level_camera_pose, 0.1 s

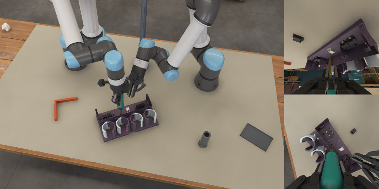R -105 1043 731, 2 100 0, 27 -1 96, 36. L -52 1134 834, -30 70 -64, 91 0 -42, 10. Camera 2011, 0 81 59, 100 0 0
R474761433502600500527499596036 L487784458470570436591500458010

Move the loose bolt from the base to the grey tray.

R474760433503600500527499596026
